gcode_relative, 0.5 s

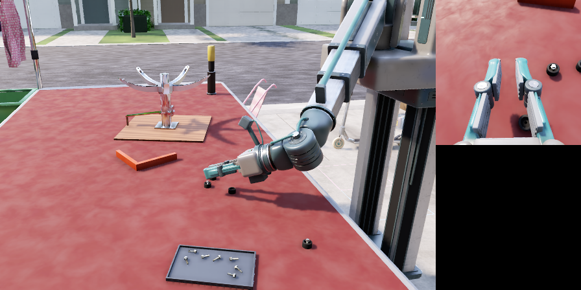R 624 328 55, 77 -51 -39, -58 -80 -11, 17. Base. Camera 783 1169 456, -19 -91 -36, -98 20 0

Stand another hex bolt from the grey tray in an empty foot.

G91 G1 X28.3 Y84.3 Z-4.9 A19.5 B15.9 C-8.8 S17.3
